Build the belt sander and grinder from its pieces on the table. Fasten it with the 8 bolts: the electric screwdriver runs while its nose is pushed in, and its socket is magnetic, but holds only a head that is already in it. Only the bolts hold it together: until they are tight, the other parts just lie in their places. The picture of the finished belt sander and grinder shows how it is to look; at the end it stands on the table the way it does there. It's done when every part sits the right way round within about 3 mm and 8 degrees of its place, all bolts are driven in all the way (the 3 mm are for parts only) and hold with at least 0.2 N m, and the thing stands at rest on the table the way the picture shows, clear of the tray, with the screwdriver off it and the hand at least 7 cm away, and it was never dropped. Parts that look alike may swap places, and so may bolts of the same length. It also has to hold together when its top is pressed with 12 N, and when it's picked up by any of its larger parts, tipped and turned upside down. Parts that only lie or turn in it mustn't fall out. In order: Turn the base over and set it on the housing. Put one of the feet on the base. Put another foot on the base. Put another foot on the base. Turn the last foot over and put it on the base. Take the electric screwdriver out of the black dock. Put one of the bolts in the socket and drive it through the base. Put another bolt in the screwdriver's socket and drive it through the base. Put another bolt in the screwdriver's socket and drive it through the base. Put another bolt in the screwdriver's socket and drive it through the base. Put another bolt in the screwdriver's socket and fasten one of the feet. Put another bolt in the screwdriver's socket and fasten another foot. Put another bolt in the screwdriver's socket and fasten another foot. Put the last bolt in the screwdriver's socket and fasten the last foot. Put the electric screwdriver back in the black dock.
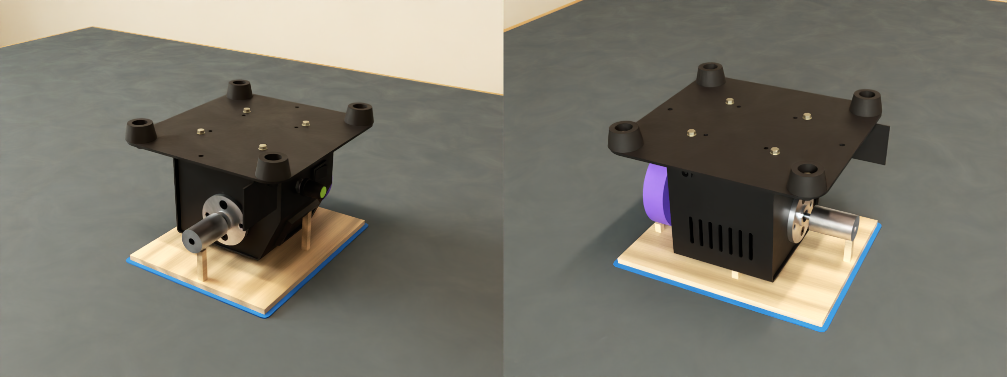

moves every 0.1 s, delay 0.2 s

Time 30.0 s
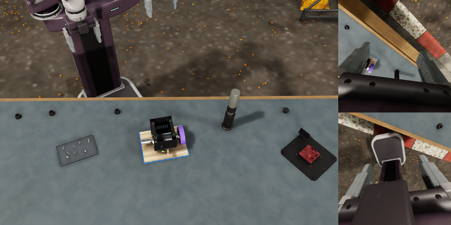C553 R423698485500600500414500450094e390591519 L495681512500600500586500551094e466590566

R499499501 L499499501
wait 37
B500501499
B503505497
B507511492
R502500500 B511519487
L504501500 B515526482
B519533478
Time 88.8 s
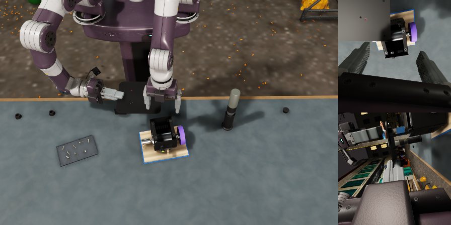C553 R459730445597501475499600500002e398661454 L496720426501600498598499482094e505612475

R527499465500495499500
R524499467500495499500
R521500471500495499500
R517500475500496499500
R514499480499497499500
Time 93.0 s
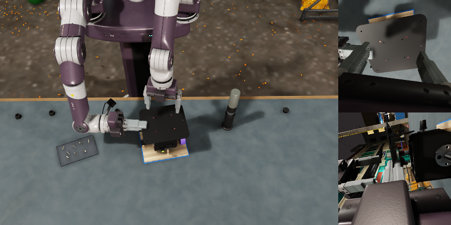C553 R481734417600499492501600500002e422671448 L496720426501600498598499482094e505612475

R498504503499500501500
R499504502500500501500
R499504501500500501500
R499504501499500501500
R500503502
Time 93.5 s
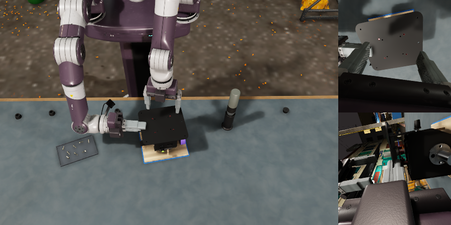C553 R480737417600503494497600499002e422672448 L496720426501600498598499482094e505612475

R500503502
R500502501
R500501500
R501500501
hold
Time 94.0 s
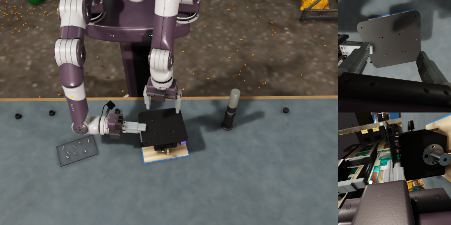C553 R480740417600505494495600499002e421673448 L496720426501600498598499482094e505612475

R502498502
R502498501
R502499501
R501499502
R500499502
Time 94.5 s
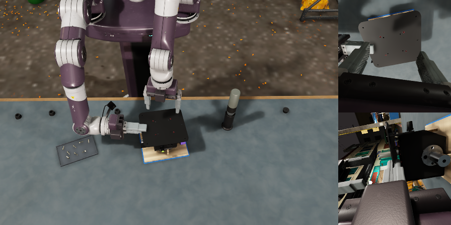C553 R481740417600505494495600498002e422674448 L496720426501600498598499482094e505612475

R500499502500500498500
R499500501
R498501501501500497500
R498501501
R499502501500500497500
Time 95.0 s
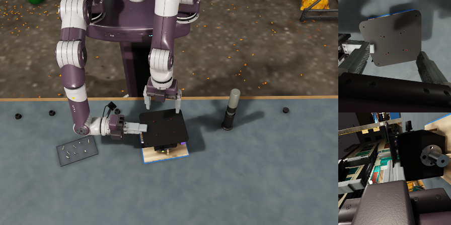C553 R481741418600504494496600499002e422675448 L496720426501600498598499482094e505612475

R499502501
R499502501500500497500
R499501501
R499501501
R499500500
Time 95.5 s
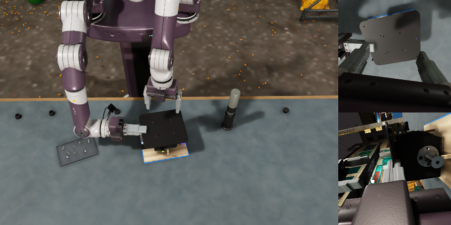C553 R480743418600501494499600499002e422680449 L496720426500600498598499482094e505612475

hold
hold
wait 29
R499498501500501499500
hold
hold
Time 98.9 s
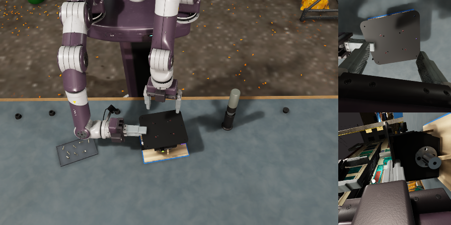C553 R480744417600500494500600500002e422681449 L496720426500600498598499482094e505612475

hold
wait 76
R499498501500500499515 L499499502500500500460
R499498501500500499511 L492499507500501500460
L482499512500503500461
L472499519500504500500
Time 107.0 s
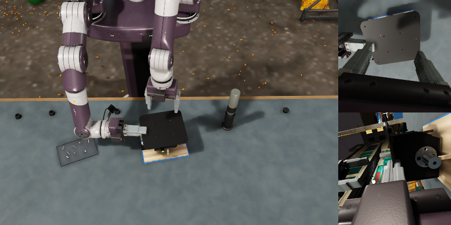C553 R480744417600500493500600500014e422681449 L496720426500600498598499482070e505612475

L465500524500504500500
L461500526500505500500
L460499528501505501500
R493500501 L459499528501505501500
R484500502 L458499527501505501500
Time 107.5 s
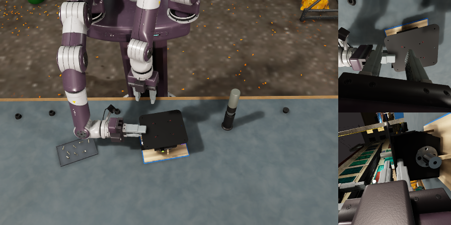C553 R480744417600499493501600500013e421681449 L478720437501600498597498474046e497610480

R479498503 L458501526501505500500
R479495502 L458506525501505500500
R479487498498502501500 L466519521501506501500
R477479492496505503500 L476534517501506501500
R473483479491512507500 L483542512501505501500
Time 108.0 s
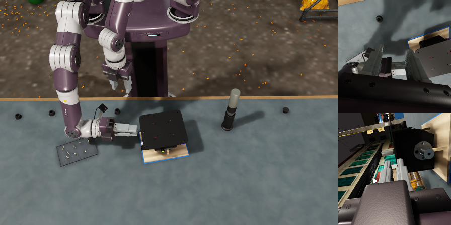C553 R470743418600499493501600500013e415680449 L456722451502600499594498465046e484611487

R470492467485519510500 L487545509500505501500
R466499462483522513500 L490546509500505501500
R463501462484523515533 L492544508500505501500
R459502464486523516500 L493538507500504501500
R455501467487522517500 L493532506500503501500
